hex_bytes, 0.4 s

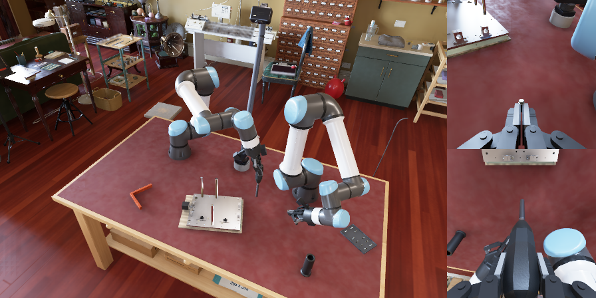R 184 918 1048, 33 94 -4, 9 1 100, 32. L 360 1148 982, -54 59 61, 66 -15 73, 2. Camera 1252, 1 61 79, 100 -2 0

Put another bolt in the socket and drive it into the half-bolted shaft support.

800800800800800800BD39FB62F9DD643A569DEFF9
